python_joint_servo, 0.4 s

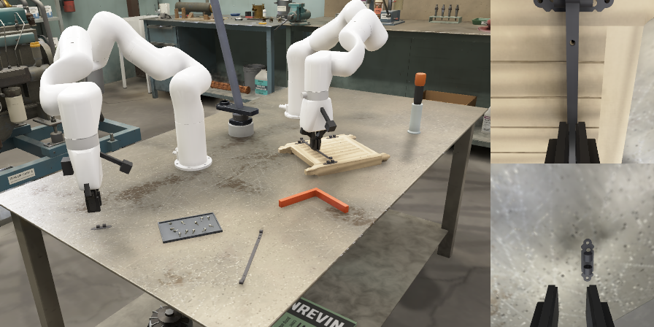R joints 22 -56 -95 129 -65 66 -85, 139 -762 73, 0 0 -100, 77 -64 0, 22. L joints 169 -57 -104 111 -63 67 -120, 384 -80 67, 1 0 -100, -51 -86 0, 5. Camera 1088 -1303 596, -58 71 -39, 78 62 -3
right.servo_j([0.386, -0.982, -1.652, 2.252, -1.130, 1.156, -1.492])
right.gripper.move(0.022)
left.servo_j([2.956, -1.001, -1.823, 1.945, -1.102, 1.166, -2.088])
left.gripper.move(0.005)

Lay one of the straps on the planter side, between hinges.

left.servo_j([2.961, -1.007, -1.833, 1.947, -1.111, 1.158, -2.084])
left.gripper.move(0.000)
